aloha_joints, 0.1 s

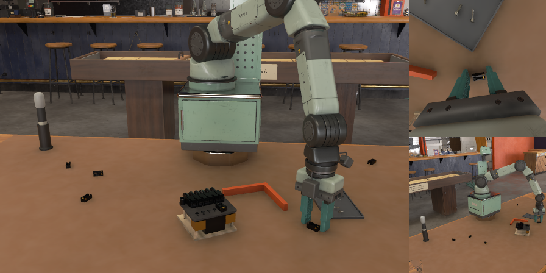R joints -39 63 -9 91 18 27 59, 439 251 16, 1 0 -100, 65 76 0, 39. Camera 1282 79 502, -94 -10 -32, -10 99 0
[-0.683, 1.107, -0.163, 1.582, 0.314, 0.475, 1.035, 0.42]

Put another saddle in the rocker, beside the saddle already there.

[-0.684, 1.107, -0.163, 1.582, 0.314, 0.475, 1.035, 0.19]
